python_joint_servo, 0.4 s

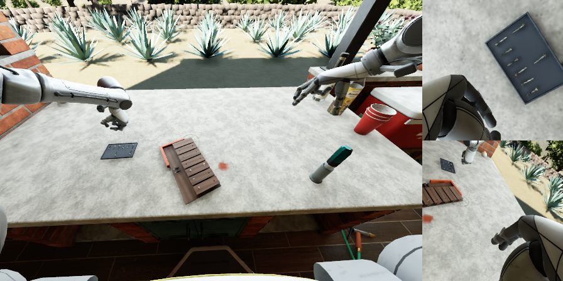R joints 123 101 -113 118 123 -51 -20, 539 -379 281, 0 0 -100, 64 77 0, 104, tips 9 -10 133, 26 112 135, 7 112 136, -11 43 71. L joints 95 58 -118 82 90 -64 -40, 704 491 80, -1 85 -53, -18 52 83, 0, tips 18 -39 122, 19 -63 124, 7 -47 80, -11 -44 71. Torso joints 609. Base. Camera 136 -4 548, 69 -3 -72, -4 -100 0
right.servo_j([2.144, 1.764, -1.975, 2.064, 2.150, -0.898, -0.345])
right.gripper.move(0.104)
right.move_thumb(0.009, -0.010, 0.133)
right.move_index(0.026, 0.112, 0.135)
right.move_middle(0.007, 0.112, 0.136)
right.move_ring(-0.011, 0.043, 0.071)
left.servo_j([1.650, 1.021, -2.060, 1.434, 1.563, -1.112, -0.691])
left.gripper.move(0.000)
left.move_thumb(0.018, -0.039, 0.122)
left.move_index(0.019, -0.063, 0.124)
left.move_middle(0.007, -0.047, 0.080)
left.move_ring(-0.011, -0.044, 0.071)
torso.move(0.609)
base.move(0.000, 0.000, 0.000)

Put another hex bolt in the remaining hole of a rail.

right.servo_j([2.145, 1.764, -1.975, 2.064, 2.150, -0.899, -0.345])
right.gripper.move(0.103)
right.move_thumb(0.009, -0.010, 0.134)
right.move_ring(-0.011, 0.043, 0.070)
left.servo_j([1.595, 1.062, -1.937, 1.262, 1.909, -1.214, -1.030])
left.move_index(0.019, -0.062, 0.124)
left.move_ring(-0.011, -0.044, 0.072)
